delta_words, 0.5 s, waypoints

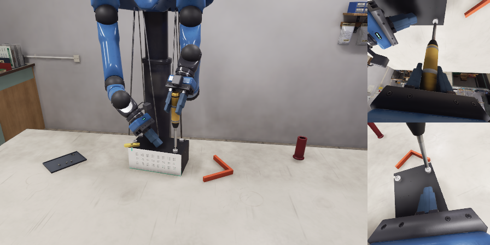R -94 494 948, 66 70 -27, -37 -1 -93, 0. L -33 335 898, -28 77 -57, 89 0 -45, 34. Base. Camera 609, 1 39 92, 100 -1 0

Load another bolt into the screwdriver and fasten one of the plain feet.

R down 4 tipaway 0 open 1 L right 1 down 5 near 1 close 10 B500500500
